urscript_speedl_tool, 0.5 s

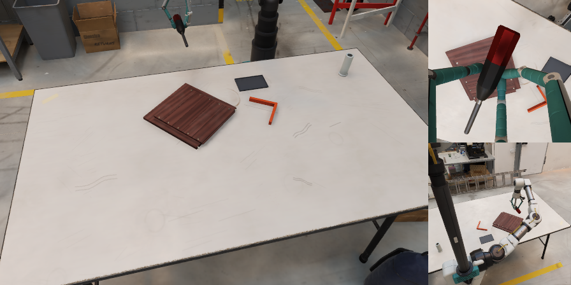R -116 676 1206, 2 100 -4, 99 -1 12, 19, tips 0 -35 199, 9 3 196, 0 4 198. Base. Camera 1783, 1 76 66, 100 -1 0

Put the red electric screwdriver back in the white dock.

speedl(in_tool([0.010, 0.159, -0.040, -0.31, 0.03, 0.36]), a=5)
rq_move(227)
set_thumb([0.000, 0.000, 0.000])
set_index([0.000, 0.000, 0.000])
set_middle([0.000, 0.000, 0.000])
set_base([0.000, 0.000, 0.000])
